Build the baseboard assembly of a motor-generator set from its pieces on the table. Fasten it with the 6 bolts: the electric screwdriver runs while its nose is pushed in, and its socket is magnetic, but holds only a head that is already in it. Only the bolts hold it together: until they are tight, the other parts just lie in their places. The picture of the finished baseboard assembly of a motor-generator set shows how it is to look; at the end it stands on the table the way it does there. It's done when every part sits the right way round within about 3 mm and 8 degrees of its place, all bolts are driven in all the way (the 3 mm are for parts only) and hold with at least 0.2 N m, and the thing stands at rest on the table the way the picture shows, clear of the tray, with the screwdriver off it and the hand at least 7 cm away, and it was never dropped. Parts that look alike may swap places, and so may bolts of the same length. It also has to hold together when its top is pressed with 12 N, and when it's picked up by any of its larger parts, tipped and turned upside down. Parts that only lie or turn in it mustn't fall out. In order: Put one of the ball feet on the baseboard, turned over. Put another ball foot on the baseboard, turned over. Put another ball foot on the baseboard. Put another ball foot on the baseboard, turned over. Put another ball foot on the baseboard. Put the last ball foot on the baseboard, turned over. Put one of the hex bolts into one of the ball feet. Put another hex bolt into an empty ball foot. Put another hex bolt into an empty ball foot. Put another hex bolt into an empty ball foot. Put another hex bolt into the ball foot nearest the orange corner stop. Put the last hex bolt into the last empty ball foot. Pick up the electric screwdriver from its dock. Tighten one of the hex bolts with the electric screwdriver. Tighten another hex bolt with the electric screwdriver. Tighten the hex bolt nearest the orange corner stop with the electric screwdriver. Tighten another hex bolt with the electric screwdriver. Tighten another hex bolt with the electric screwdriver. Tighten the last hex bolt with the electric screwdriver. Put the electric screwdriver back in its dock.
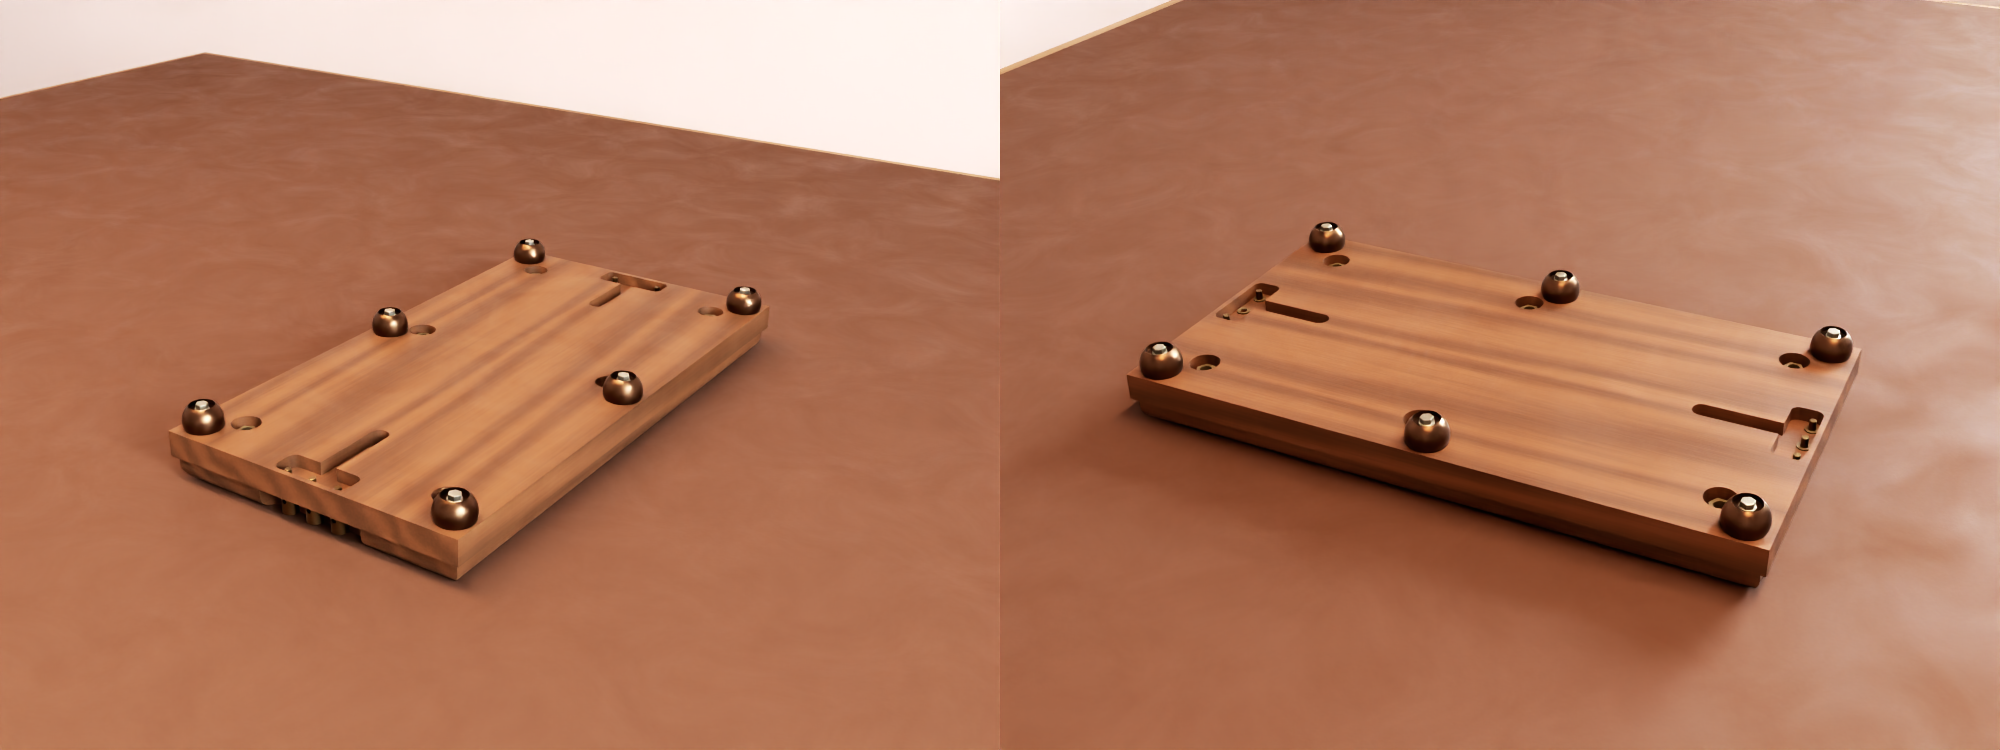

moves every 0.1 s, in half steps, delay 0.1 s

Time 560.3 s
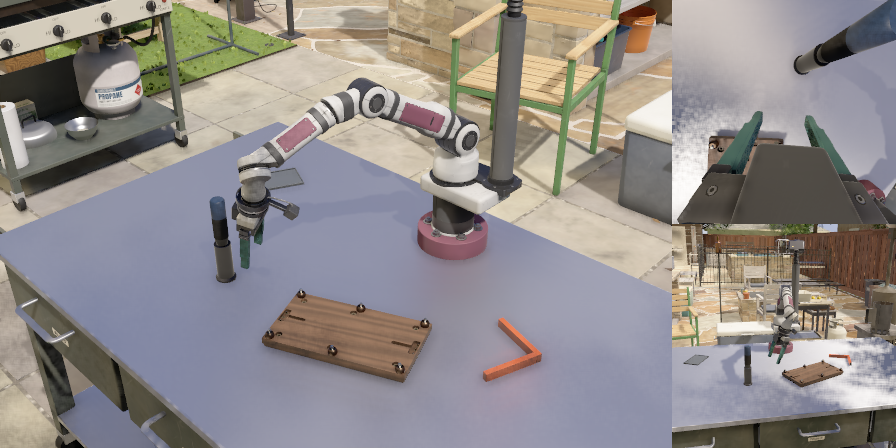C532 R445747623485594531545479587062

R454498559504562536500
R457502552503556534500
R460502546503550532500
R469502535503538526500
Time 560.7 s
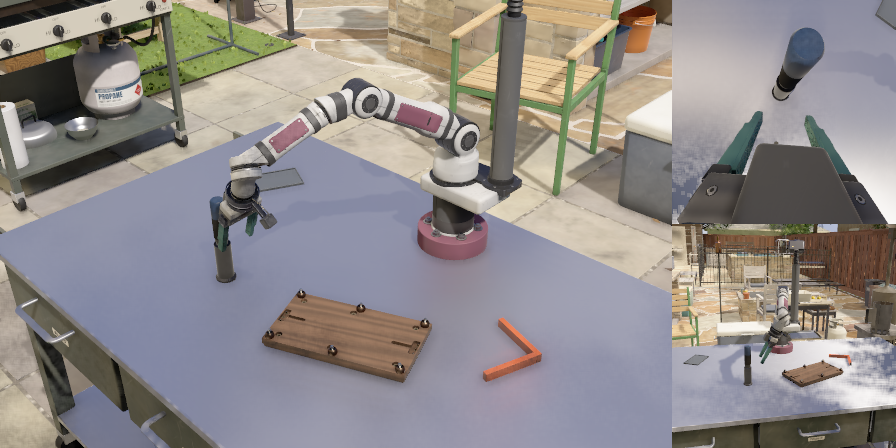C532 R436747635478589541581494558062

R480502522502524518500
R489500511501512510500
hold
hold
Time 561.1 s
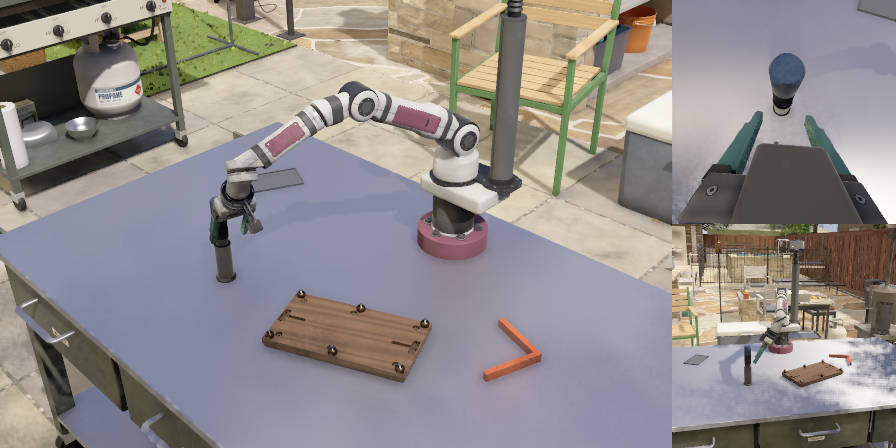C532 R433747638476586544588500548062

hold
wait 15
R498500502
R495502509
R492504517
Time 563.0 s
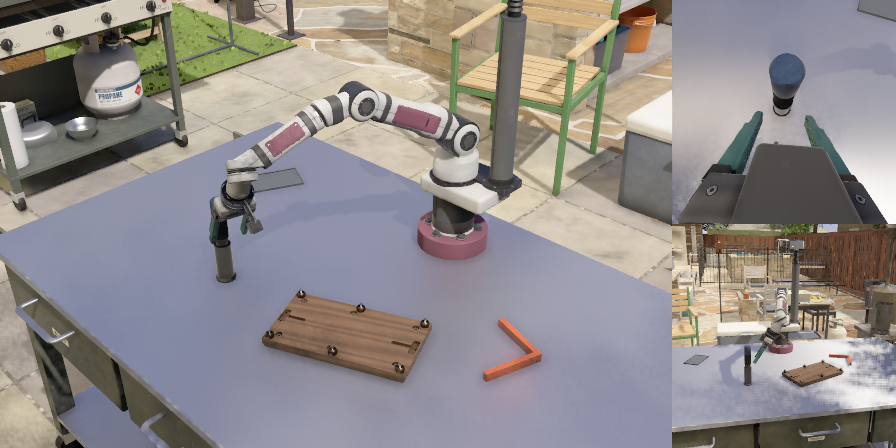C532 R433747638476586544588500548062

R485506528
R479508536
R477508536
R479508532
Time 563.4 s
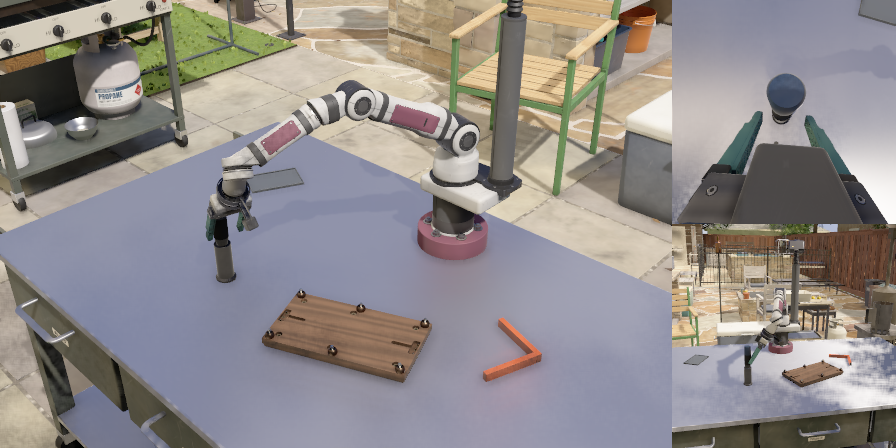C532 R430749645476587544588500548062

R484506524
R491504515
R497502506
hold
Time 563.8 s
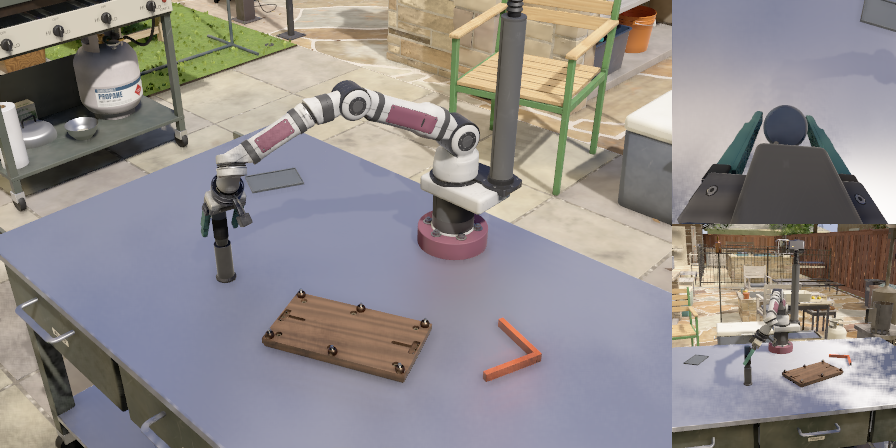C532 R427750649476587544588500548062

hold
R500500500500500500460
R500500500500500500460
R500500500500500500460
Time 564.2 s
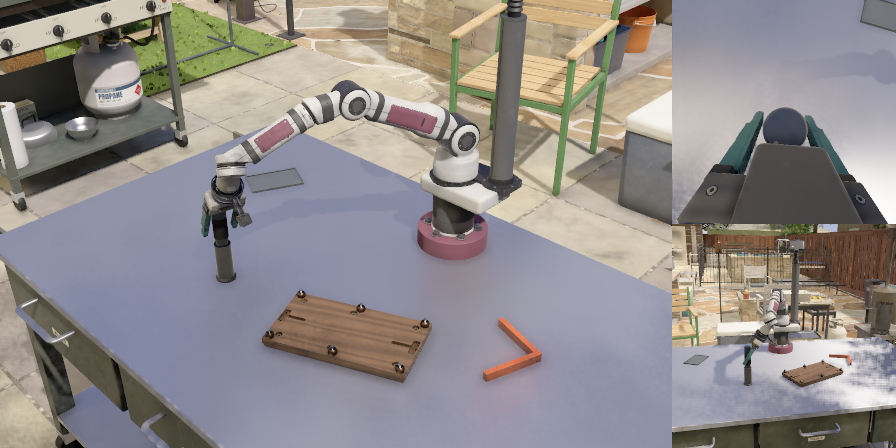C532 R427750649476586544588500548045

R500500500500500500460
R500502500500500500465
hold
hold
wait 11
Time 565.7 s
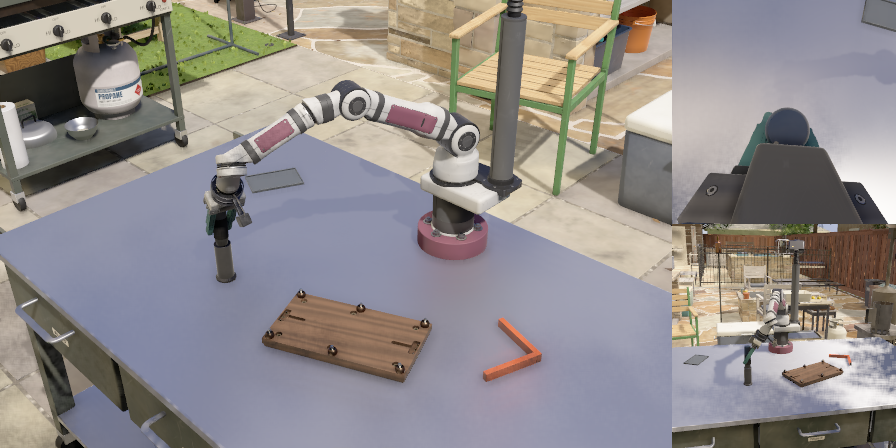C532 R426750649475586544588501548034

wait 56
R502500500
R502494500
R502486500
R502470500
R502456498
R500442498
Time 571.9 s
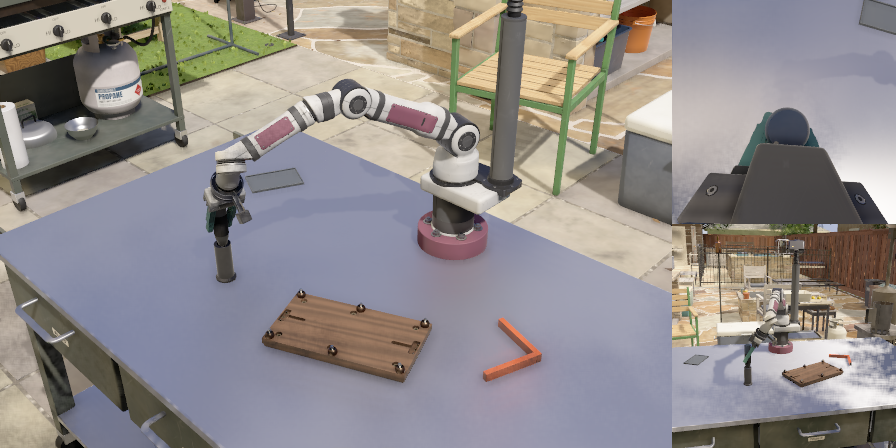C532 R427745649475587544588500548034

R498432502
R496430502
R498434500
R507442493
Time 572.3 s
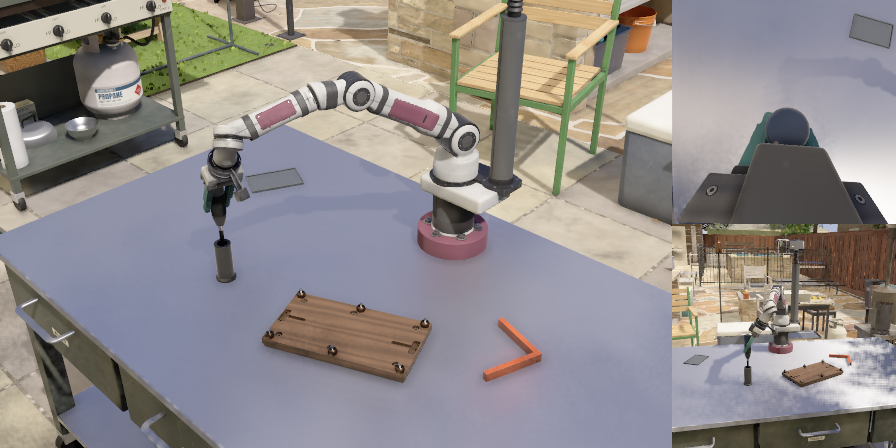C532 R426731649476587543588500548034

R517450486502498498500
R530466477504496496500
R545486469504494496500
R559502462504492498500
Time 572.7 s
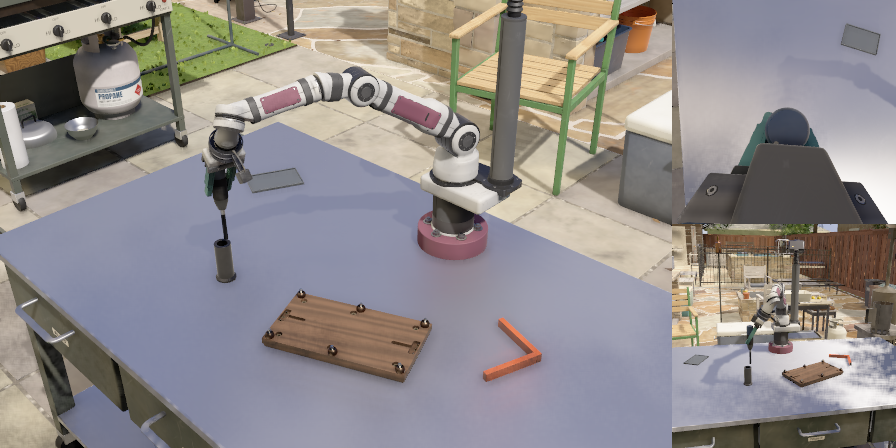C532 R431722645476586544586498550034

R568514455504490496500
R578520450502488496500
R583522446500488498500
R583520446498488500500
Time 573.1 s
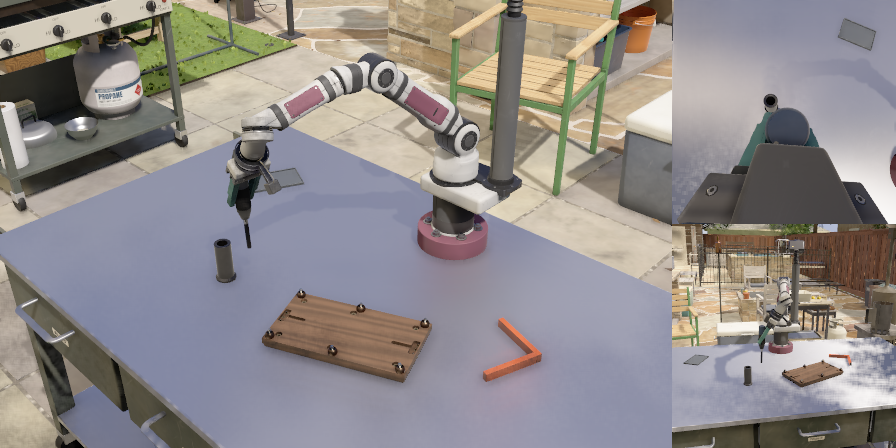C532 R447726635473586544582496558034

R579518448498486500500
R574520451496486498500
R570526455496488498500
R557526464496492500500
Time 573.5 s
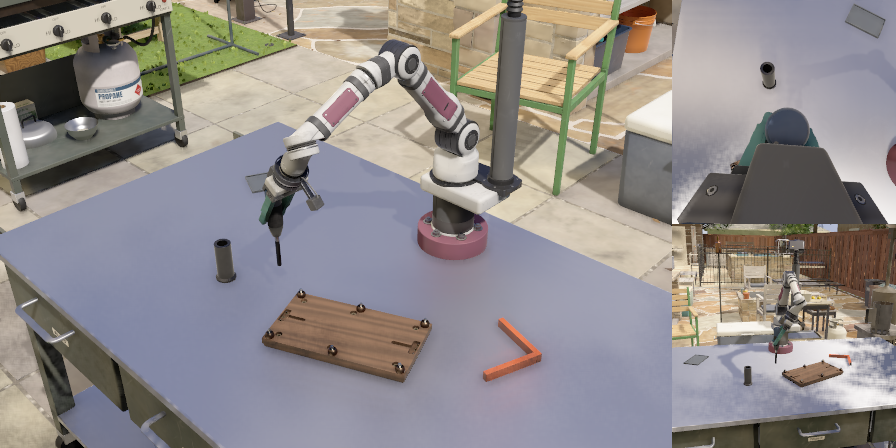C532 R463730624468586540575498566034

R542524474496494500500
R525518484
R511512493498498498500
R504506498
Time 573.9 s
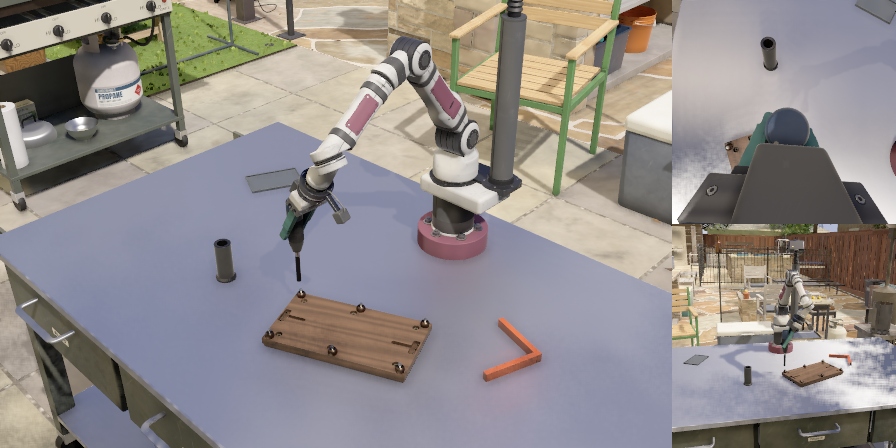C532 R471735619466586537573500569034

hold
hold
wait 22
R500504498500498500500
R498508498500496500500
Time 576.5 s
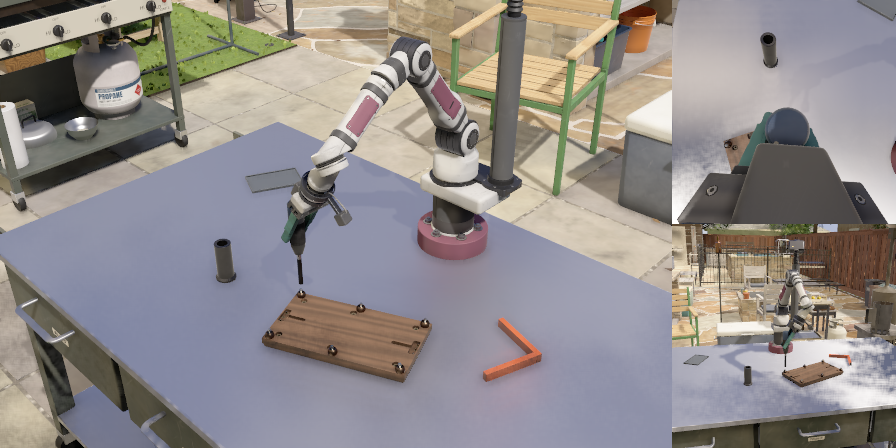C532 R471736619466587536572500569034

R498508500500494500500
R500508500
R500510500
R500510500
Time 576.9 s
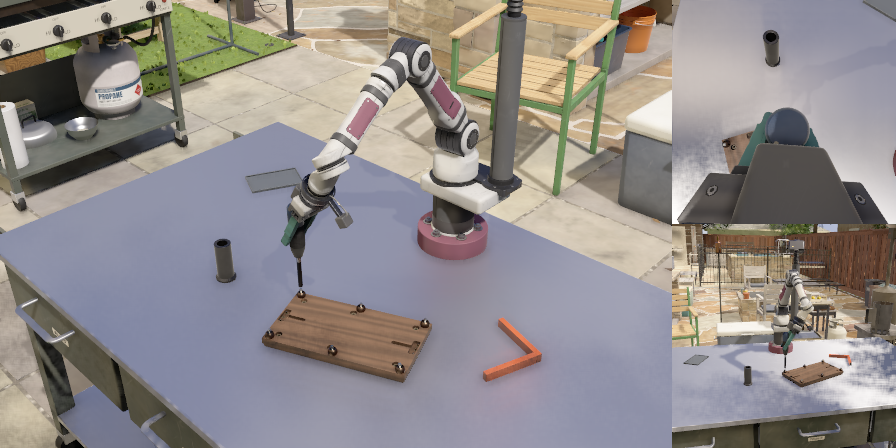C532 R471738619465587535570500571034

R500506502
R500504502
hold
hold
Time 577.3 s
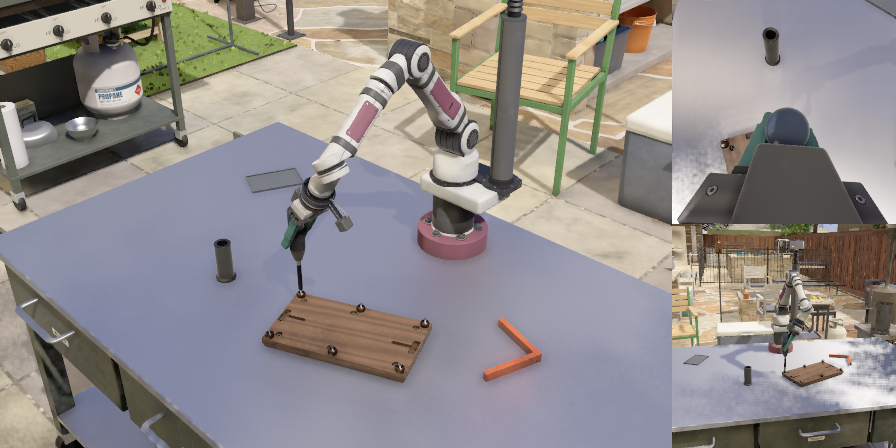C532 R470740619465587535570500571034

R500498500
hold
hold
hold
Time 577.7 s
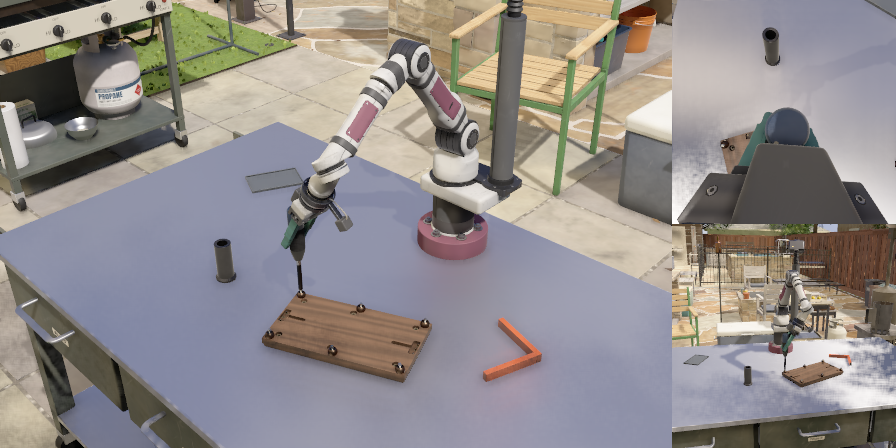C532 R470740619465587535570500571034

hold
hold
hold
hold
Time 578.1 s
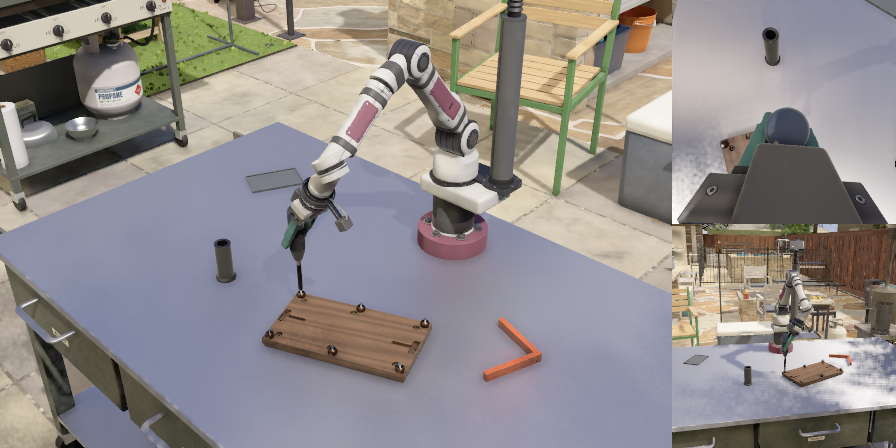C532 R470740619465587535570500571034

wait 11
R502502500
R502504500
R500502500
R498500500
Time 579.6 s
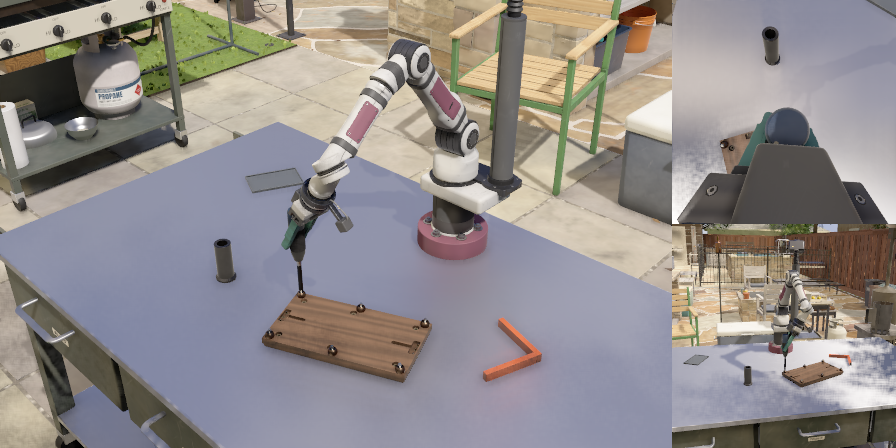C532 R471740619465587535570500571034

R498502500
R500504500
R500504500
R500506500
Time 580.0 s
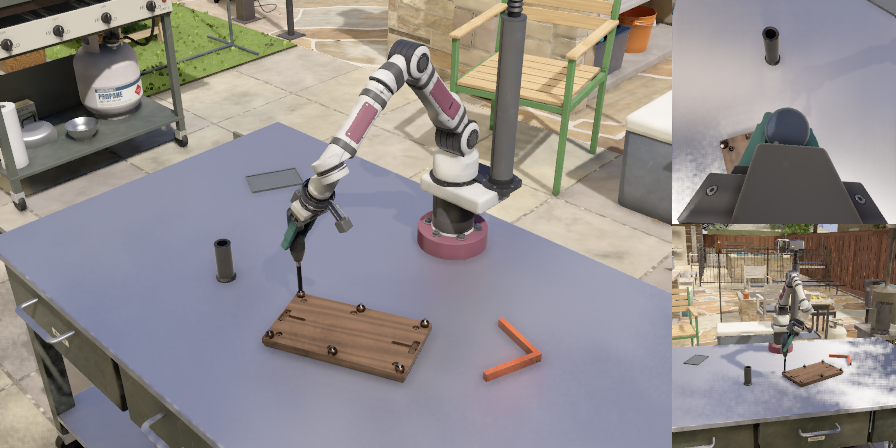C532 R470741619465587535570500571034

hold
hold
hold
hold
hold
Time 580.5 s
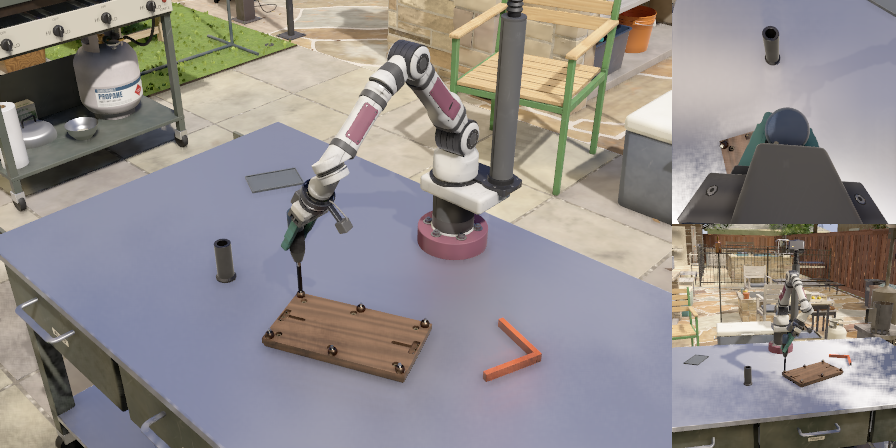C532 R470741619465587535570500571034

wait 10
R500504500
R500506500
hold
hold
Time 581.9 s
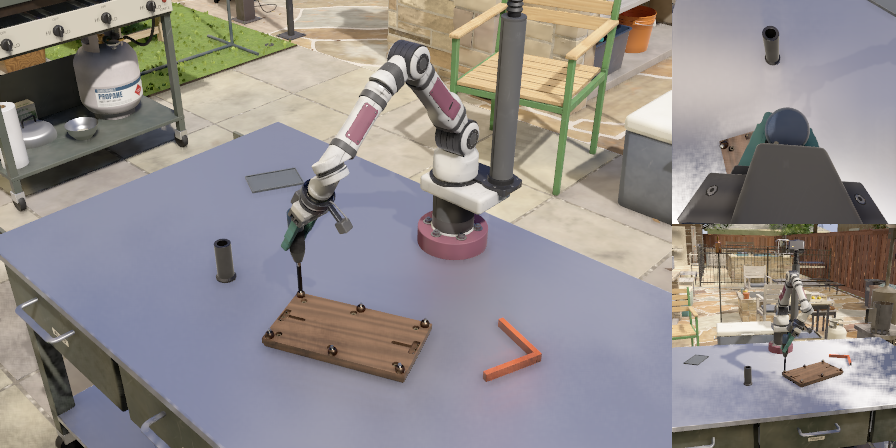C532 R470741619465587535570500571034

R500506500
hold
hold
hold
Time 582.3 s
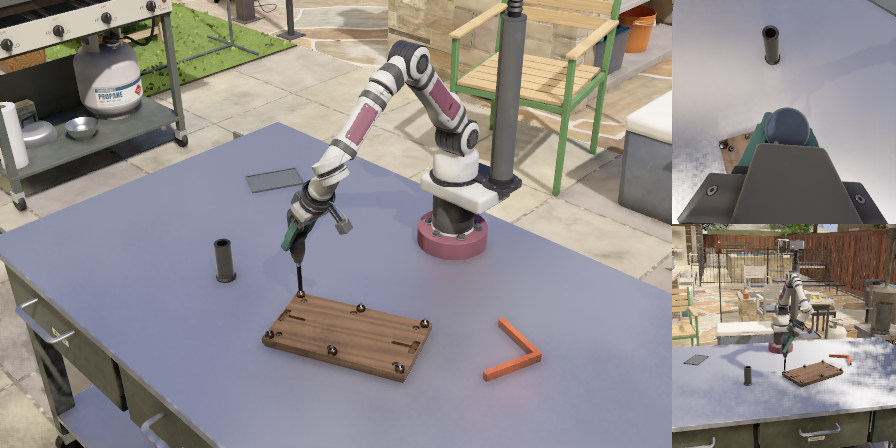C532 R470741619465587535570500571034

R500506500
hold
R500506500
hold
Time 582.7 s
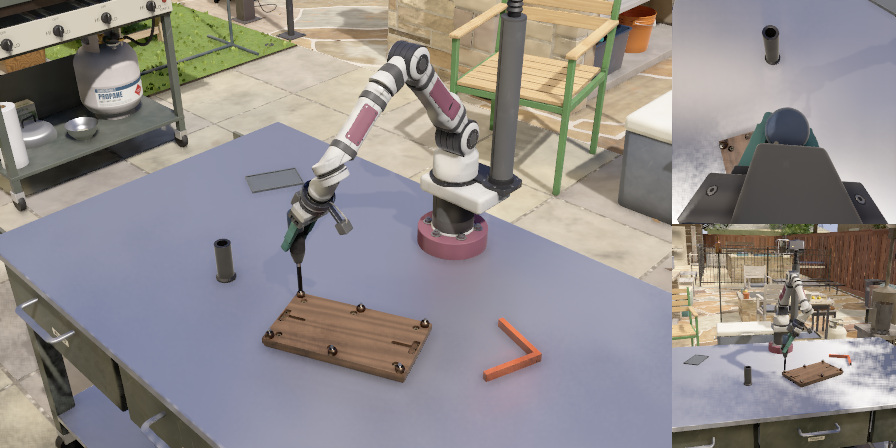C532 R470741619465587535570500571034

hold
hold
R500506500
hold
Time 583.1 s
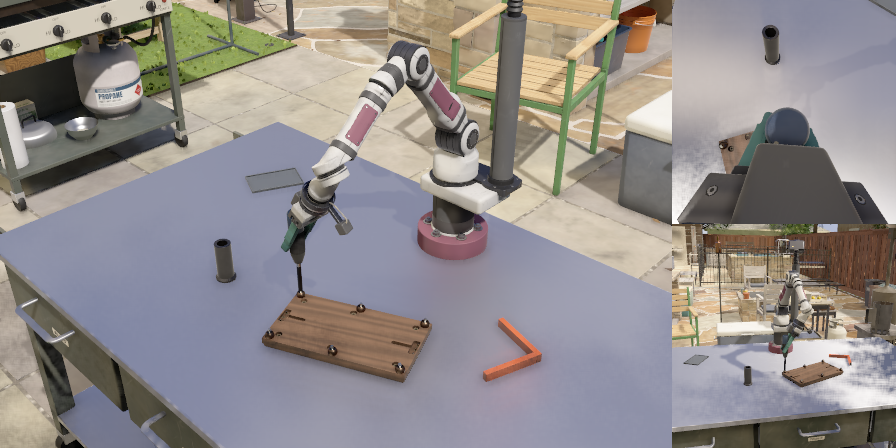C532 R470742619465587535570500571034

hold
hold
R500506500
hold
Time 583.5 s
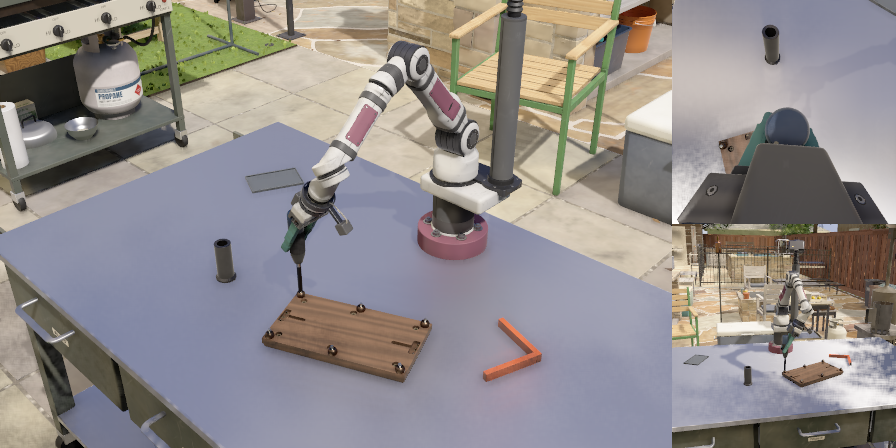C532 R470742619465587535570500571034

hold
hold
hold
R500506500
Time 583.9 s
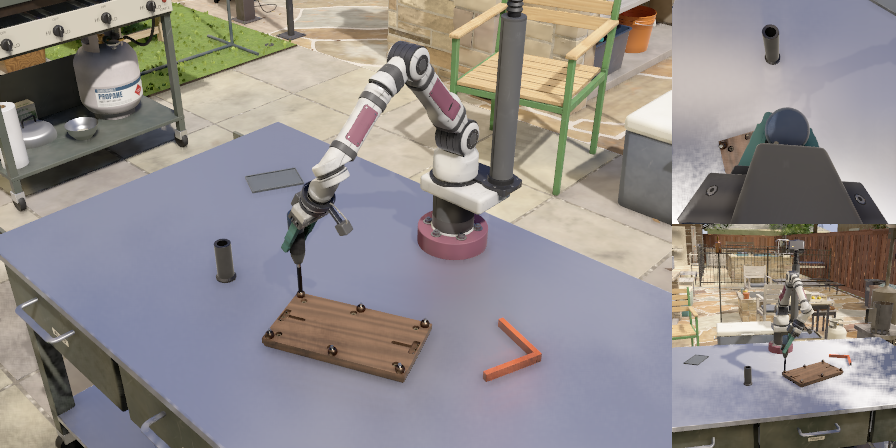C532 R470742619465587535570500571034

hold
hold
hold
hold
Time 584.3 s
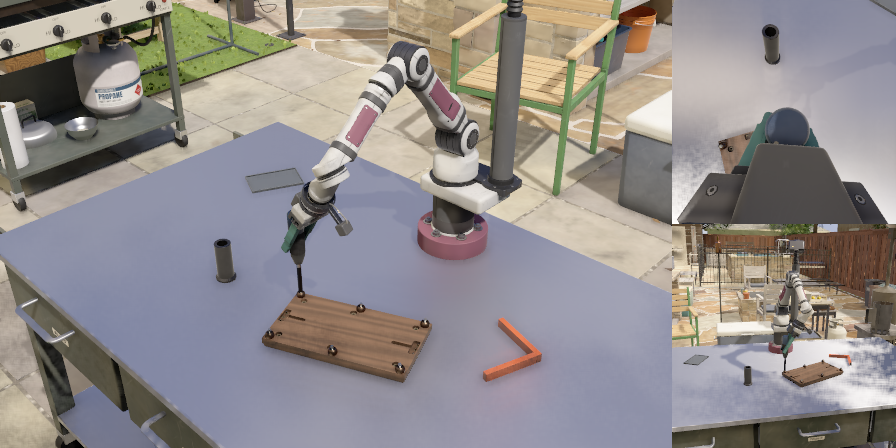C532 R470742619465587535570499571034

hold
R500506500
hold
hold
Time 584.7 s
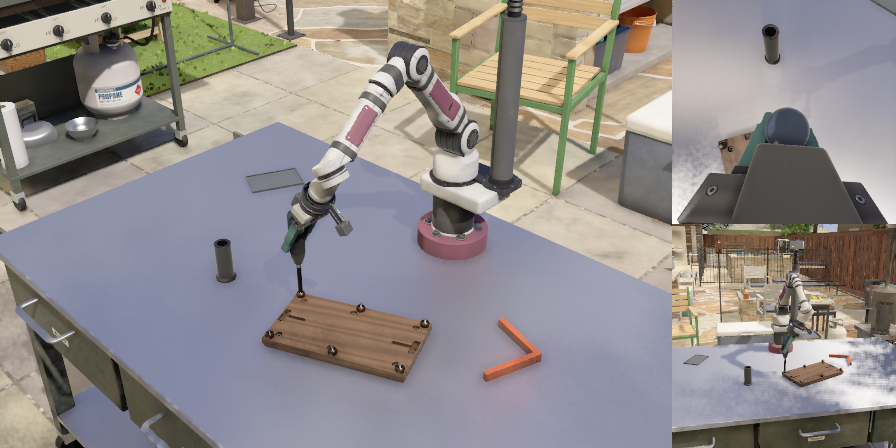C532 R470742619465587535570499571034

hold
hold
hold
R500506500
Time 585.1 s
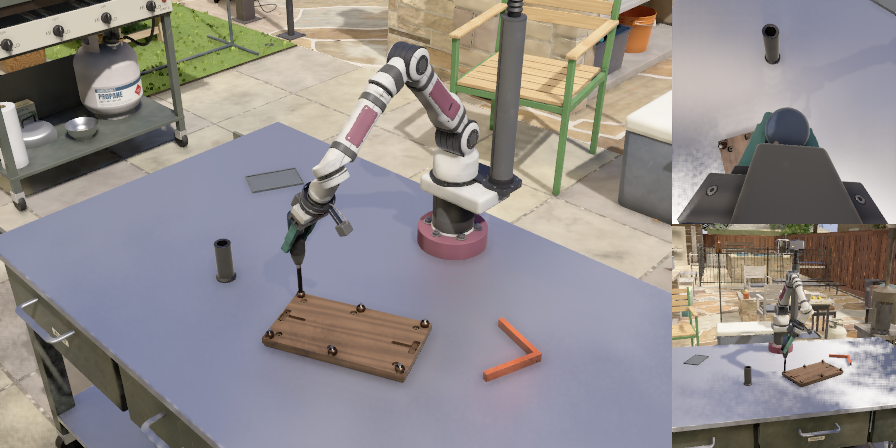C532 R470742619465587535570499571034

hold
hold
hold
hold
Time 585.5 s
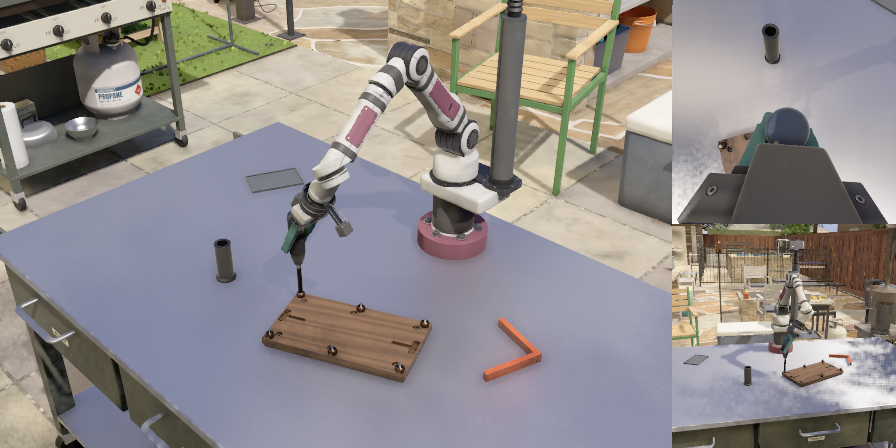C532 R470742619465587535570499571034

hold
hold
R500506500
hold
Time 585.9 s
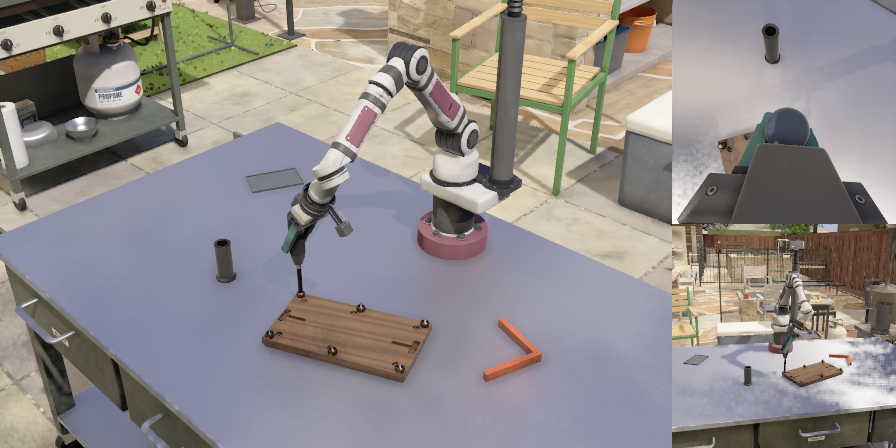C532 R470743619465587535570499571034

hold
hold
hold
R500506500
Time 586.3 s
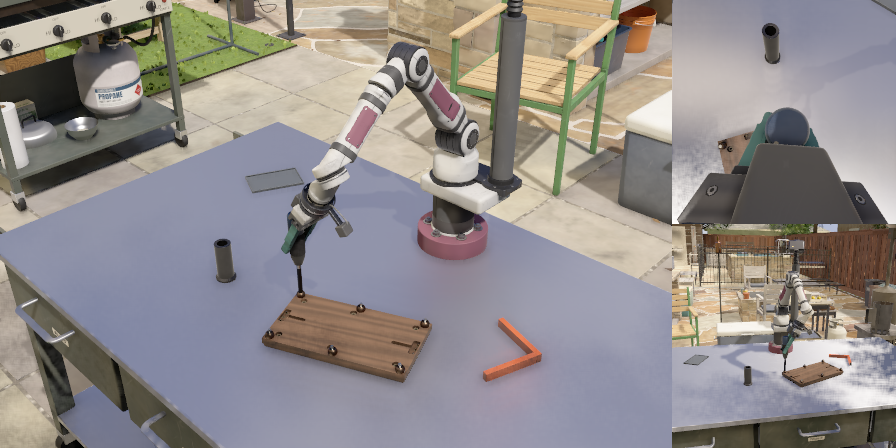C532 R470743619465587535570499572034

hold
hold
hold
hold
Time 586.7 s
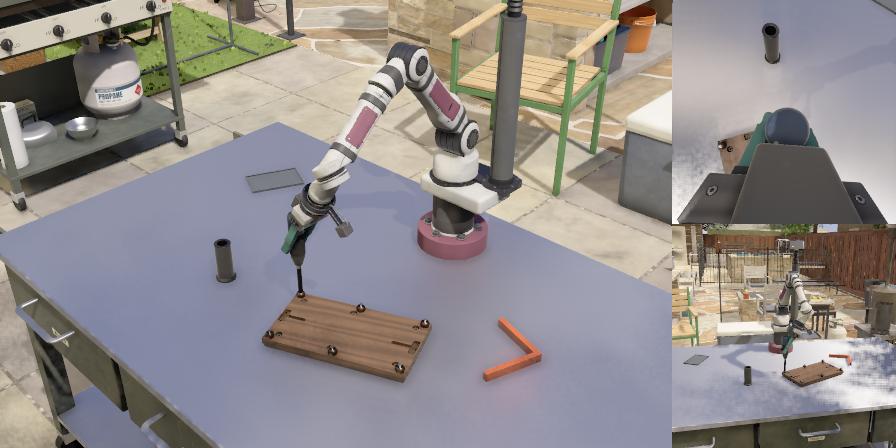C532 R470743619465587535570499571034

hold
hold
hold
R500500500
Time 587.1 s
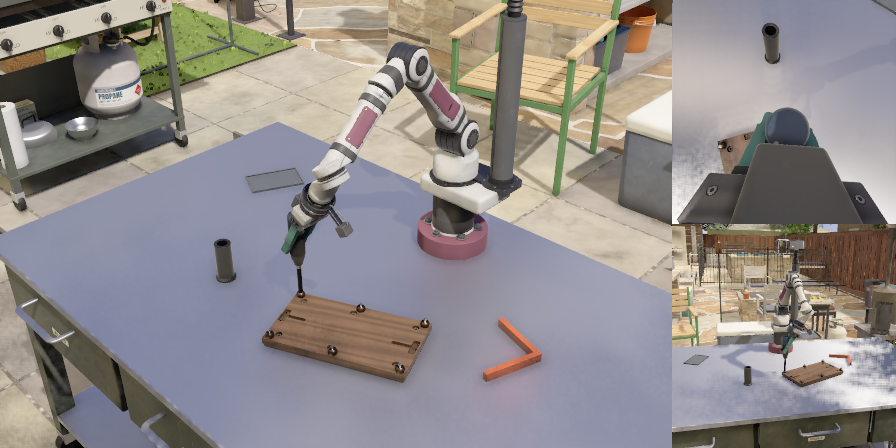C532 R470743619465587535570499571034

R500496500
R500494500
R498494500
R498494500
